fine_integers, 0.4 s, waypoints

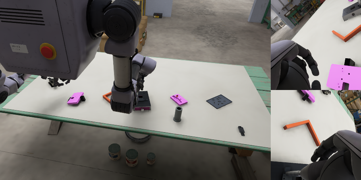R 469 -193 136, 26 -17 -95, 29 95 -9, 43, tips 15 15 125, 23 74 126, 5 74 125, -13 70 122, -37 90 109. L 420 270 123, 13 -12 -98, -75 64 -17, 1, tips 15 -35 108, 22 -58 109, 5 -43 74, -11 -40 66, -27 -37 60. Base. Camera -518 -374 827, 80 16 -58, 20 -98 1
46947,-19321,13603,3988,28247,-1917,4333,1518,1540,12454,2289,7377,12567,500,7369,12540,-1284,7017,12188,-3717,9038,10855,41976,27024,12252,-12878,27828,-2481,87,1544,-3475,10811,2187,-5792,10914,500,-4331,7409,-1133,-4037,6588,-2700,-3744,5966,0,0,0

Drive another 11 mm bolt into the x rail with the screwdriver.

46952,-19328,13704,3988,28241,-1918,4007,1518,1982,12457,2306,7406,12566,500,7420,12537,-1358,7430,12188,-3728,8986,10843,41961,27028,12244,-12879,27828,-2479,92,1558,-3526,10810,2140,-5802,10910,500,-4332,7419,-1140,-4043,6567,-2706,-3747,5920,18,12,0
